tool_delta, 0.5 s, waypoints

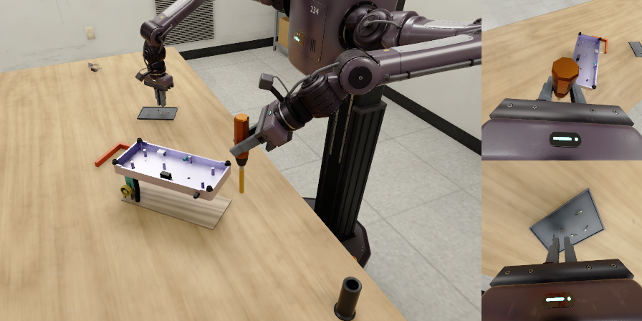R -318 734 1360, 0 100 0, -87 0 49, 9. L -5 469 678, -75 64 14, 19 0 98, 30. Base. Camera 782, 0 60 80, 100 0 0

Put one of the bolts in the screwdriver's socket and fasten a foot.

R500500500500500500501 L600635616493500506490 B500500500
